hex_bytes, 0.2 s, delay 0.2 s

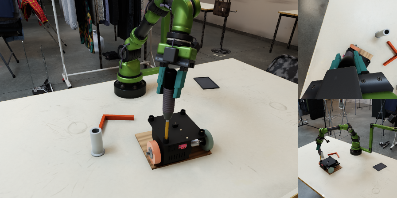R 59 284 554, -16 94 -30, -86 2 51, 38. Camera 557, 1 49 87, 100 -2 0

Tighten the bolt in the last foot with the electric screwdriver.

800800800800800800B2B
